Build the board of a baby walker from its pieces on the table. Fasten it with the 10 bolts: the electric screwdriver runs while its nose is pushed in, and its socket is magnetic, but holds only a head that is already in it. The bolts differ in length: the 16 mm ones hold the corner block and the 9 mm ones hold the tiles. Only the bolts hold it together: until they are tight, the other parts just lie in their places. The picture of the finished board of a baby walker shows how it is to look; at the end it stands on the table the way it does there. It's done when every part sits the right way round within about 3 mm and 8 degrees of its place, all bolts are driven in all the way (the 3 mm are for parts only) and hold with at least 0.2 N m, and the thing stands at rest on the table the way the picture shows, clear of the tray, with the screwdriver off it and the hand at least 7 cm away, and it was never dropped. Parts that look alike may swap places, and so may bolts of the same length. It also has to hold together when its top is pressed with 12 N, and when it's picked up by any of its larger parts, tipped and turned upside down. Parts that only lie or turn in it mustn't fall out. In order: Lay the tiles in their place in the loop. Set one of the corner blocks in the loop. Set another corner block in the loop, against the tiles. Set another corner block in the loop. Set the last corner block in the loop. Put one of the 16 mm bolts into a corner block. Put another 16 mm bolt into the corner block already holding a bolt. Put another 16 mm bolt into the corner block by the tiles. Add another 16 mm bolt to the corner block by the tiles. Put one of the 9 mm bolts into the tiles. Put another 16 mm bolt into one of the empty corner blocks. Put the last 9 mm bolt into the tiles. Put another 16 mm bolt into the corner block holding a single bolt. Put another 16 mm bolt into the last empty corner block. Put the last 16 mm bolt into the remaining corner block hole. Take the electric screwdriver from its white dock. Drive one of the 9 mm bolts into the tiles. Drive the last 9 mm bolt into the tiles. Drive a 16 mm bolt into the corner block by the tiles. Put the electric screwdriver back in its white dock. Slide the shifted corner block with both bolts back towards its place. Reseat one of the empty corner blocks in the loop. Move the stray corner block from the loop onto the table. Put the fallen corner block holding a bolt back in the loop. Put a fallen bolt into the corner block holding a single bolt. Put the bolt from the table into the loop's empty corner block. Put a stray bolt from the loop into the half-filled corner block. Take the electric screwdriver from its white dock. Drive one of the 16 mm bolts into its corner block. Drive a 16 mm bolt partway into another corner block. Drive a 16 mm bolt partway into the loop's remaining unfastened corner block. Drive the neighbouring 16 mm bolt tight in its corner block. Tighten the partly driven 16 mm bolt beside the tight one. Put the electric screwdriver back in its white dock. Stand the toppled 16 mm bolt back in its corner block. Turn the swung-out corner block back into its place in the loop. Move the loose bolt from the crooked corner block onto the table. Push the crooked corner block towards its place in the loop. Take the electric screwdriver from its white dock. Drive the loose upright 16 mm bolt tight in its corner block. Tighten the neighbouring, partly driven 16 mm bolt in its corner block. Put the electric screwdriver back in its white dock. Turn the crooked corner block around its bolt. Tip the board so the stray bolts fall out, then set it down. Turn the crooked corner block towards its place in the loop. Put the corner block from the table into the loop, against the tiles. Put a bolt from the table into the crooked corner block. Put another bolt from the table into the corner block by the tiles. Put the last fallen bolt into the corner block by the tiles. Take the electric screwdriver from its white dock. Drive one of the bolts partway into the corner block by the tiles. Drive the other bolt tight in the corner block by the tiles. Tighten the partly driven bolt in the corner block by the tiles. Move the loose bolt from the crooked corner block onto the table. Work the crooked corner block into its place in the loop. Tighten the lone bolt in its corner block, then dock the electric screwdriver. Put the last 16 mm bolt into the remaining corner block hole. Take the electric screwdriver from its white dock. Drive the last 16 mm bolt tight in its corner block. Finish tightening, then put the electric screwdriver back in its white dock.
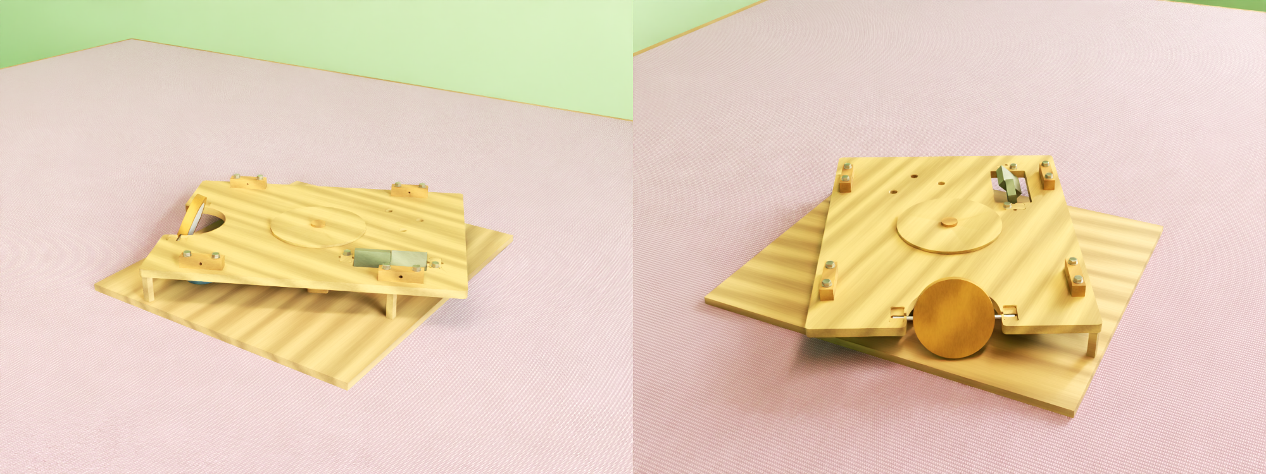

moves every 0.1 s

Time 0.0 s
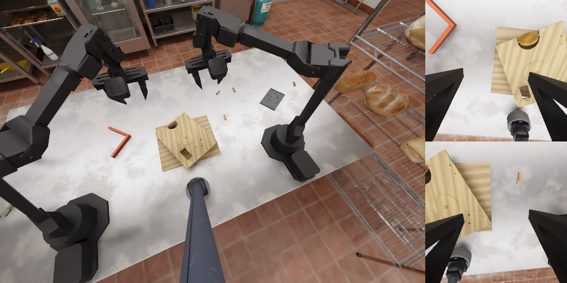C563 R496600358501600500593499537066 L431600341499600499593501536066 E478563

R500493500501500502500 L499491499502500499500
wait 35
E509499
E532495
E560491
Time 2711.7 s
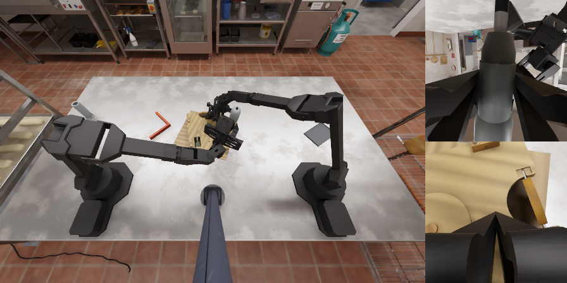C560 R488657370441580508506495600000 L521622337550521584415495552029 E500560

hold
hold
hold
hold
hold
L500491502
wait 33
L500490502
L500477501501500496500
L500463501501501494500
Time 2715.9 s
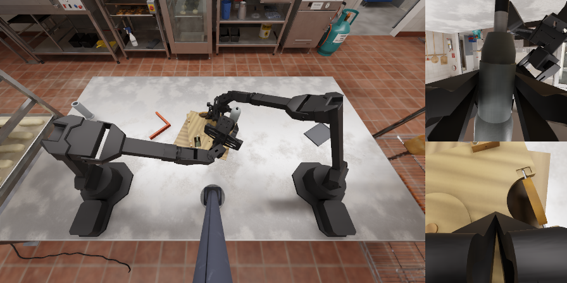C560 R488657370441580508506495600000 L521622337550521584415495552029 E500560

L500460501501504495500
L500460501501507496500
L500462501500508496500
L499468502501507497500
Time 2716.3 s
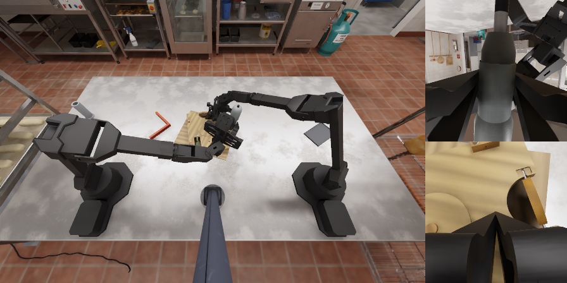C560 R488657370441580508506495600000 L522619336554523581418494557029 E500560

L501478501501505498500
L502487500501503498500
L501489500
L501489501
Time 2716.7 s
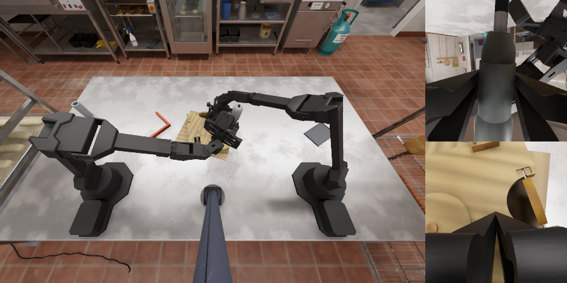C560 R488657370441580508506495600000 L522620336557524578420494560029 E500560

hold
hold
hold
hold
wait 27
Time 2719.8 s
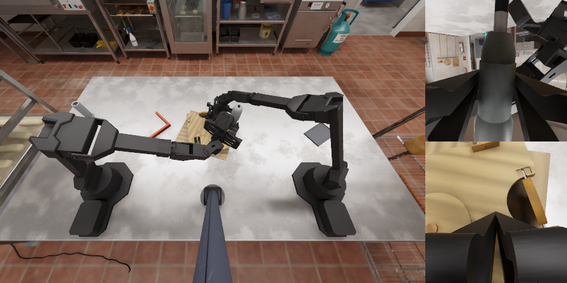C560 R488657370441580508506495600000 L522620336557524578420494560029 E500560

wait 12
L501488502
L500489502
L500491502
L500492502
L501492502
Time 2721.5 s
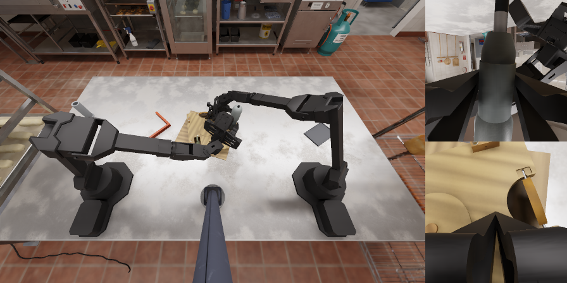C560 R488657370441580508506495600000 L522620336558524578420495560029 E500560

L501492502
L501492502
hold
hold
